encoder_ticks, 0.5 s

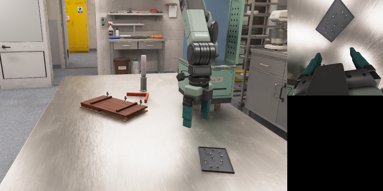R joints -51 53 23 96 -31 39 -35, 203 445 115, 0 -1 -100, 81 58 0, 94. Camera 513 1210 443, -16 -94 -29, -99 16 0
1469,2649,2312,3135,1698,2486,1650,94

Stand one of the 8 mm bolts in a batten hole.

1390,2733,2351,2962,1681,2586,1573,94
